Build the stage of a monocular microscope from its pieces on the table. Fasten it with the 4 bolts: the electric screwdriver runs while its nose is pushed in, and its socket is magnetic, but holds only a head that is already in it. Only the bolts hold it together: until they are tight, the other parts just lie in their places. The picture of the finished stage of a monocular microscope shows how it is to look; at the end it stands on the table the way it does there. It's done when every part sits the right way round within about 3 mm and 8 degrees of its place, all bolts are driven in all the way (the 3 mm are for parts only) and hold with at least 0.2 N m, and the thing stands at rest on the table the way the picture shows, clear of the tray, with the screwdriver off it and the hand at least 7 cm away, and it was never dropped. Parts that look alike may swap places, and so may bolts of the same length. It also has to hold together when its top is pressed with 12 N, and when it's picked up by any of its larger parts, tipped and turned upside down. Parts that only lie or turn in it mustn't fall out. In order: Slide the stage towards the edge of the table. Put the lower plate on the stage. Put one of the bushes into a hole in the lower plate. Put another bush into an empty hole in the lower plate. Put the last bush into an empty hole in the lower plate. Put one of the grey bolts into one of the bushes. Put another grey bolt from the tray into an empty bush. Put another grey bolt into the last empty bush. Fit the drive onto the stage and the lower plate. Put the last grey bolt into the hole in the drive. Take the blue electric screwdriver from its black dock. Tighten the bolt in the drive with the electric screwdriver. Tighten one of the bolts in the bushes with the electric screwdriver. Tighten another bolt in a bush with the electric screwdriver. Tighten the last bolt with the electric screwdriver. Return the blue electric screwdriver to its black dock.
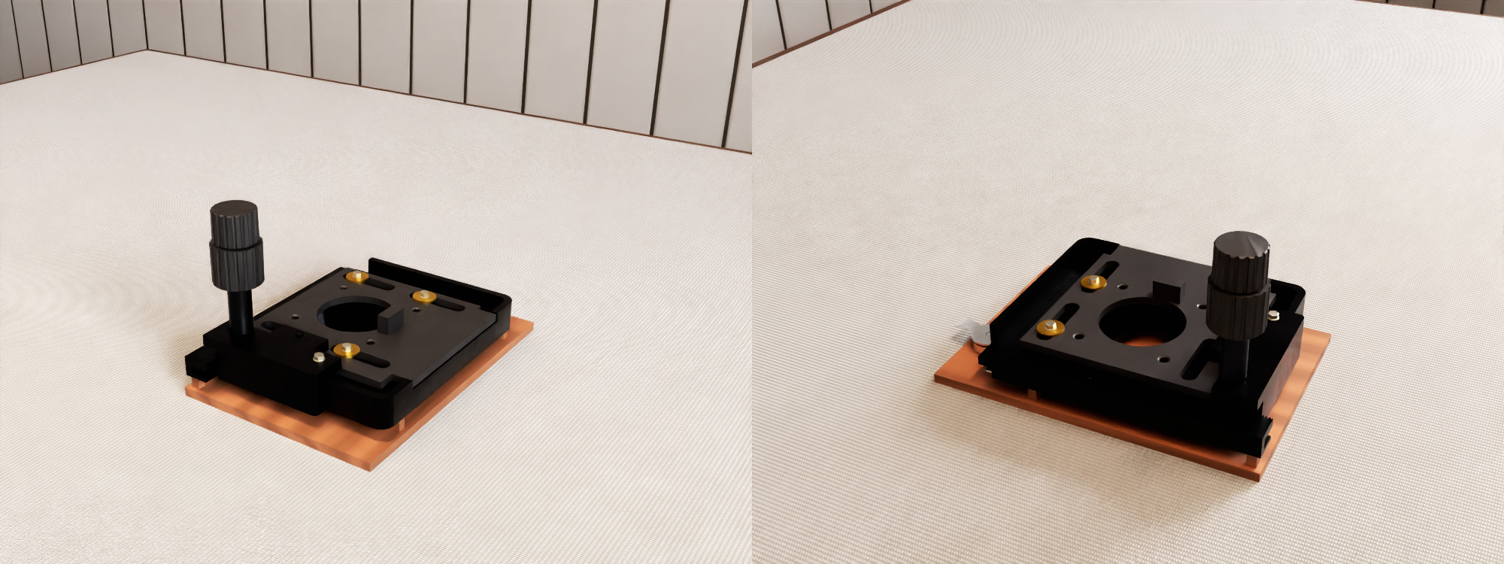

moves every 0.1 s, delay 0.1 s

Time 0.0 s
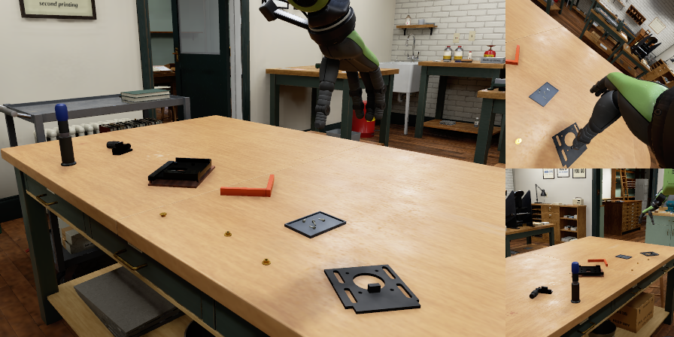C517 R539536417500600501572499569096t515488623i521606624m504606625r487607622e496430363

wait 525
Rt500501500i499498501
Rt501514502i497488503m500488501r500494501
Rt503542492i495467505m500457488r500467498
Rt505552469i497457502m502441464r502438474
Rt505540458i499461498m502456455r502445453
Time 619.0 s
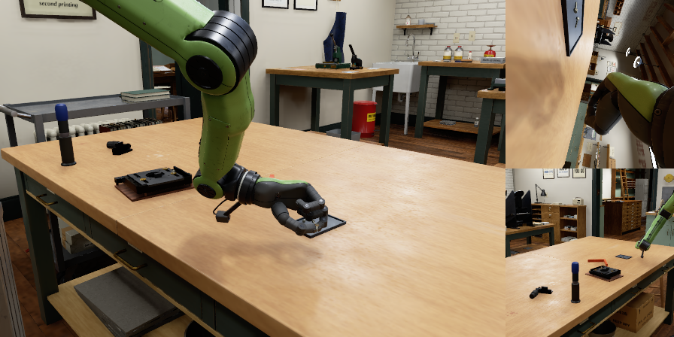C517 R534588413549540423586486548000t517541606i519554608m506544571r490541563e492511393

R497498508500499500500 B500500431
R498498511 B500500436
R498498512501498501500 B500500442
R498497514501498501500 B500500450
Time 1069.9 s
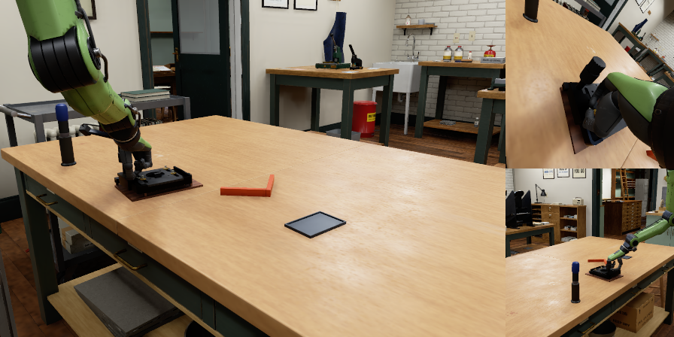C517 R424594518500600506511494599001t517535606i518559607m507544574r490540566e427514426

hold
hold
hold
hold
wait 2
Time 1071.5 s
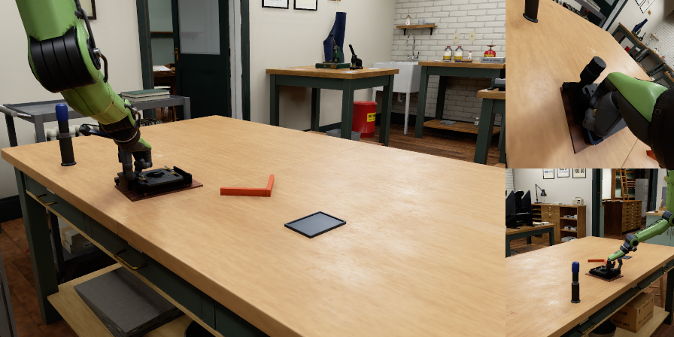C517 R424595518500600506511494599000t518536607i518559607m507544574r490540566e427514426

hold
Rt500499500
hold
hold
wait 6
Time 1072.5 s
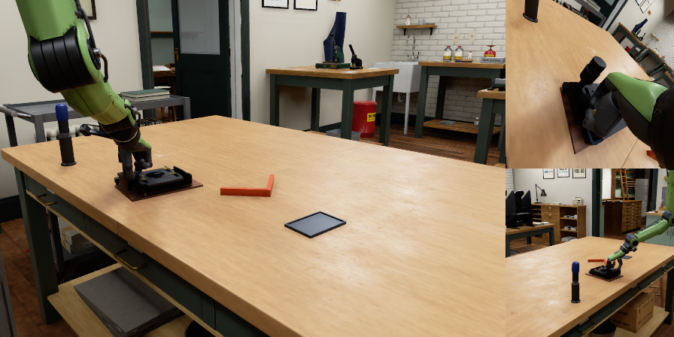C517 R424595518500600506511494599001t518535606i518559607m507544574r490540566e427514426

Rt499499501
hold
hold
hold
Rt500501500i500499500m500500499r500500499
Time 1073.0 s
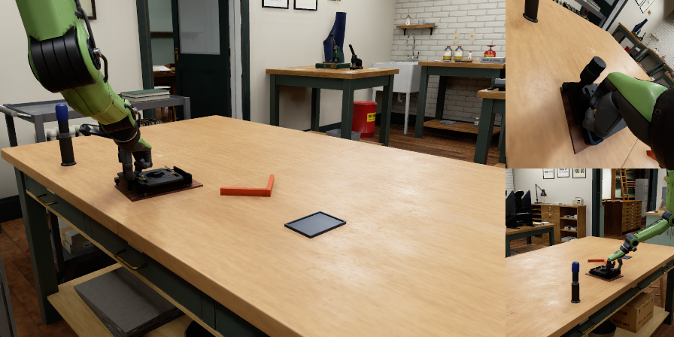C517 R424595518500600506511494599001t517535606i518559607m507544574r490540566e427514426

Rm500500498r500500498
Rr500500497
Rm500500498
R500500500t500501500i500499500
hold
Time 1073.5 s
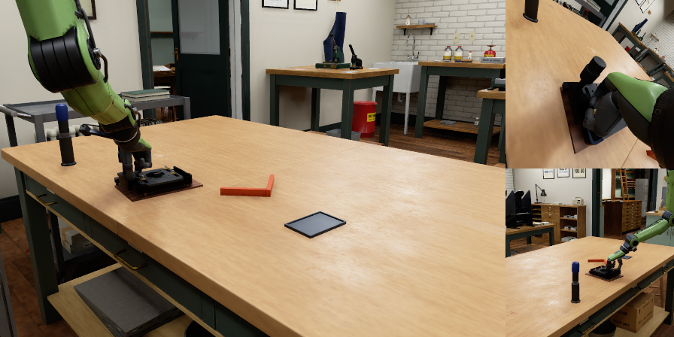C517 R424595518500600506511494599000t518537606i518557607m507544571r490540563e427514425

Rm500500499
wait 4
Ri500499500
hold
Rt500501500
hold
hold
hold
Ri500499500
hold
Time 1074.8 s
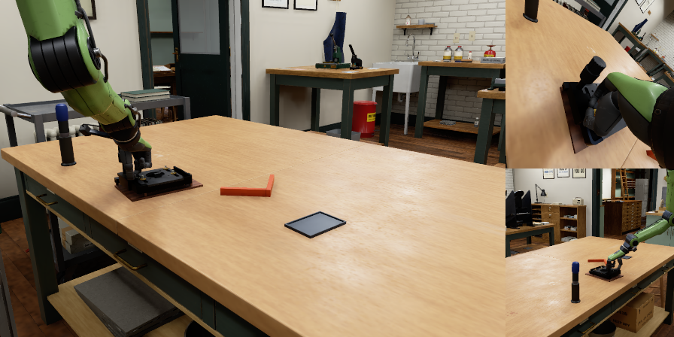C517 R424595518500600506511494599000t518538606i519556607m507544570r490540563e427514425

Rt500501500
hold
hold
hold
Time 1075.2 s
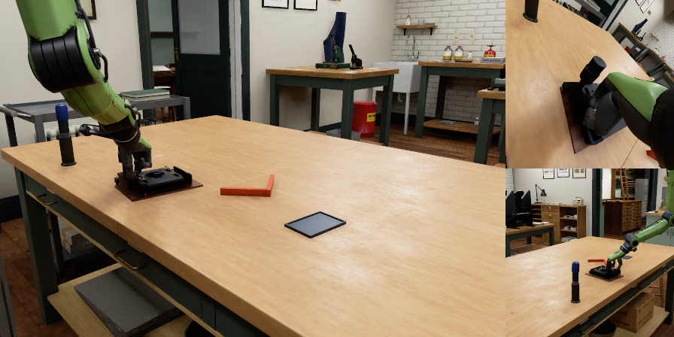C517 R424595518500600506511494599000t518538606i519555607m507544570r490540563e427514425

Rt500501500i500499500
hold
hold
hold
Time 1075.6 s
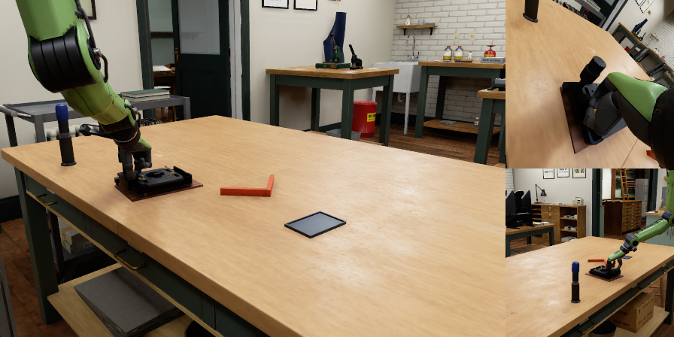C517 R424595518500600506511494599000t518539606i519554607m507544570r490540563e427514425

Rt500501500
Ri500499500
hold
hold
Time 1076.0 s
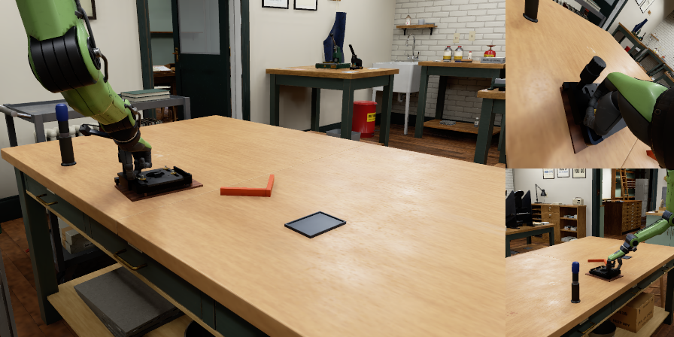C517 R424595518500600506511494599000t518540606i519554608m507544570r490540563e427514425

hold
Rt500501499
hold
hold
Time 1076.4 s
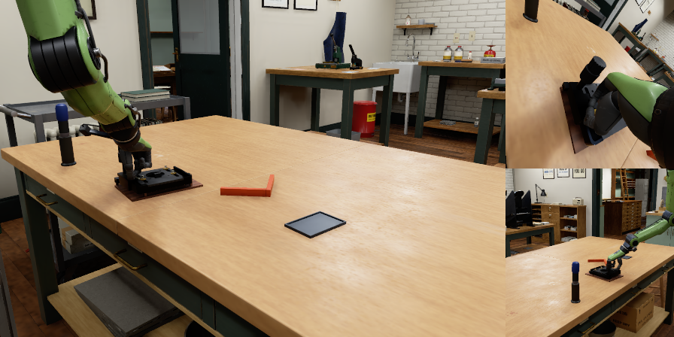C517 R424595518500600506511494599000t518540606i519554608m507544570r490540563e427514425

hold
hold
hold
hold
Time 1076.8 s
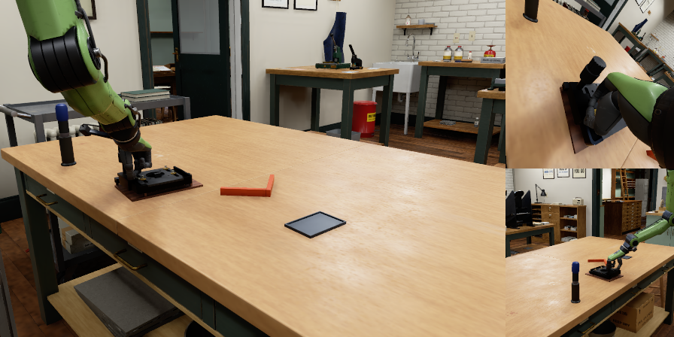C517 R424595518500600506511494599000t518540606i519554608m507544570r490540563e427514425

hold
hold
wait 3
Ri500499499
hold
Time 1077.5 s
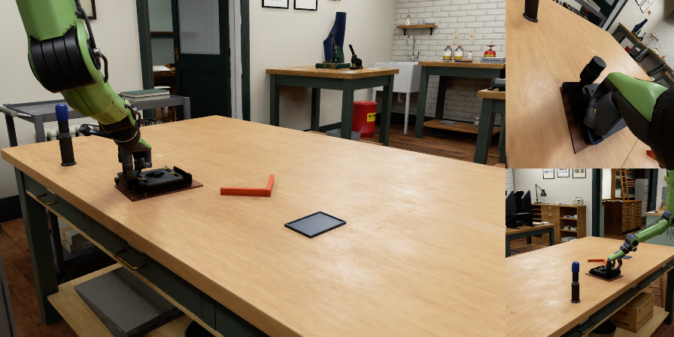C517 R424595518500600506511494599000t518540606i519554608m507544570r490540563e427514425

hold
hold
hold
hold
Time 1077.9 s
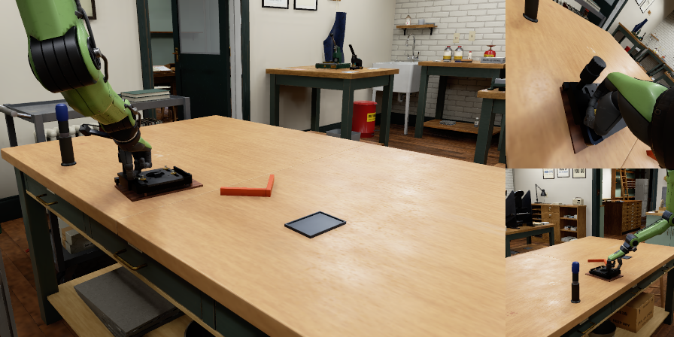C517 R424595518500600506511494599000t518540606i519554607m507544570r490540563e427514425

hold
hold
hold
hold
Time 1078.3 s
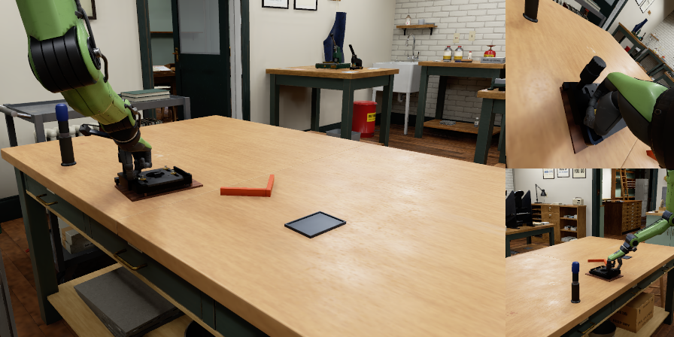C517 R424595518500600506511494599000t518540606i519554607m507544570r490540563e427514425

hold
hold
hold
hold
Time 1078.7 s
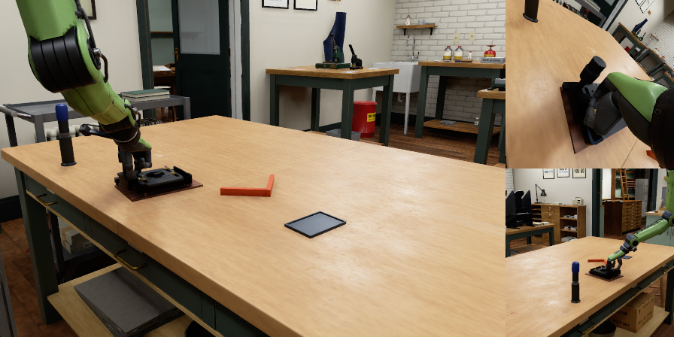C517 R424595518500600506511494599000t518540606i519554607m507544570r490540563e427514425

hold
hold
hold
hold
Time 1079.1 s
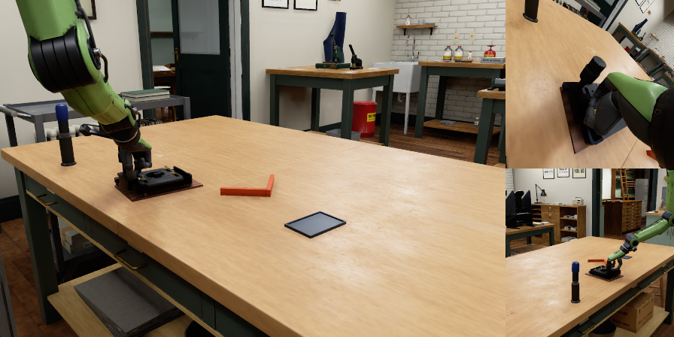C517 R424595518500600506511494599000t518540606i519554607m507544570r490540563e427514425

Ri500499500
R500499500
Rt500500501
R500499500m500500501
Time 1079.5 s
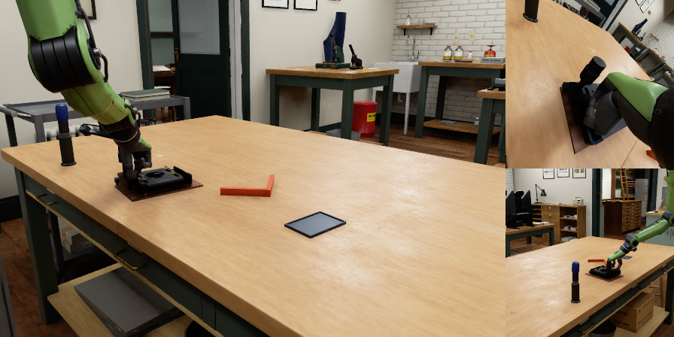C517 R424594518500600506511494599000t518540606i519554608m507544570r490540563e427514425

R500499500
R500498500t500501500
Rt500501499
hold
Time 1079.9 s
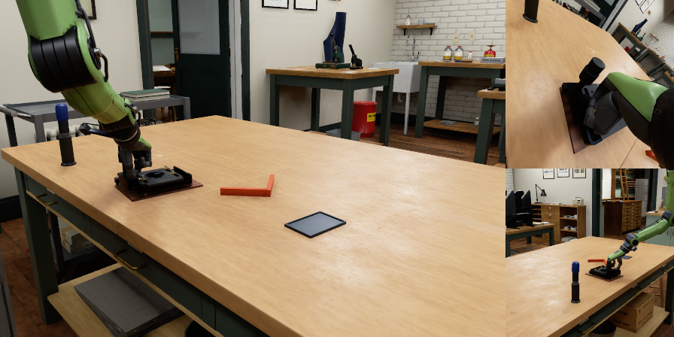C517 R424594518500600506511494599000t518540606i519553607m507544571r490540563e427514425

hold
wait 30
R499499500
R499497500
R500496500
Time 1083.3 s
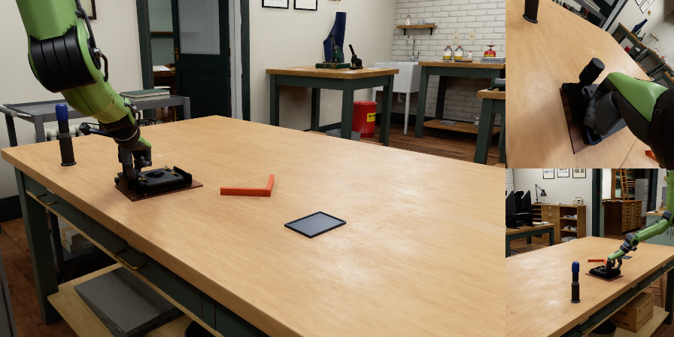C517 R424593518500600506511494599000t518540606i519553607m507544571r490540563e427514425

R503496500t500498500i500502500m500500501r500500501
R505496499t500495500i500505500m499500502r500500503
R505496499t500494500i499506500
R504497499500500500500m500500502
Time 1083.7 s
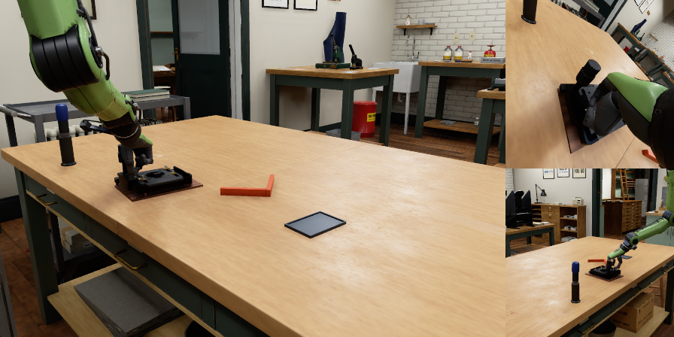C517 R426591518501600506512494599001t518536606i518559607m506544573r490540566e428513424

R503499499
R501500500500500500500t500499501
R500500500
hold
hold
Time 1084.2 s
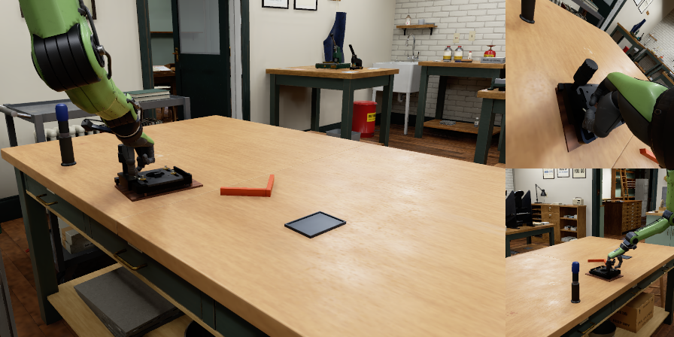C517 R426591518501600506512494599003t518534607i518560608m507544574r490540566e429513424

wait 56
R499501500499499499500
R496503501496498498500
R494505501495497497500
R495505501
